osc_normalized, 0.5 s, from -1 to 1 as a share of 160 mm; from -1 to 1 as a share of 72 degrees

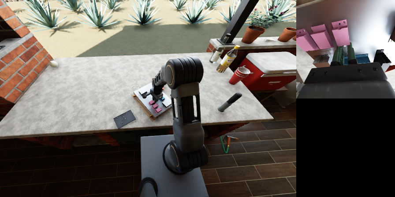R 476 69 53, -2 3 -100, 85 52 0, 13. Base. Head -4 54. Camera 13 162 716, 59 -4 -81, -7 -100 0

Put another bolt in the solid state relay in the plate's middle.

[0.006, -0.001, 0.040, 0.000, 0.000, 0.000, 0.45, 0.000, 0.000, 0.000, 0.000, 0.000]
